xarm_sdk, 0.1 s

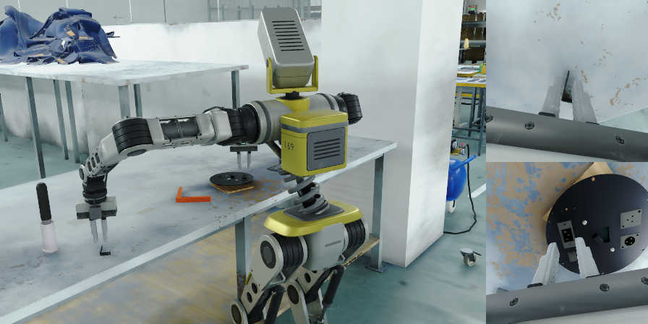R 517 -98 78, 1 -1 -100, 49 87 0, 25. L 239 566 39, 0 0 -100, -35 -94 0, 16. Base. Camera -1167 860 649, 84 -47 -27, -50 -87 -3
right.set_servo_cartesian([516.8, -98.2, 78.1, -180.0, 0.5, 150.7])
right.set_gripper_position(196)
left.set_servo_cartesian([238.9, 566.3, 38.8, 179.9, -0.1, -20.5])
left.set_gripper_position(125)
base.move(0.0, 0.0, 0.0)

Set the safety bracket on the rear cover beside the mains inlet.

right.set_servo_cartesian([516.5, -98.2, 77.9, -179.9, 0.5, 150.8])
left.set_servo_cartesian([239.8, 566.2, 21.9, 180.0, -0.2, -20.5])
